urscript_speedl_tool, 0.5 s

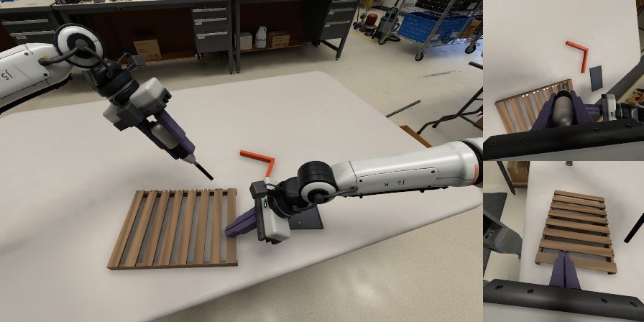R -25 490 200, -61 79 -2, -3 0 100, 2. L -147 346 346, 46 89 -3, 89 -46 -1, 36. Base. Head 1 48. Camera 537, 0 74 67, 100 0 0

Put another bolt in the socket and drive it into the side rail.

speedl(in_tool([0.021, 0.022, -0.032, -0.01, 0.06, 0.01]), a=5) # right
rq_move(255) # right
speedl(in_tool([0.036, 0.044, -0.049, -0.26, 0.03, 0.01]), a=5) # left
rq_move(203) # left
set_base([0.000, 0.000, 0.000])
set_head([0.00, 0.00])
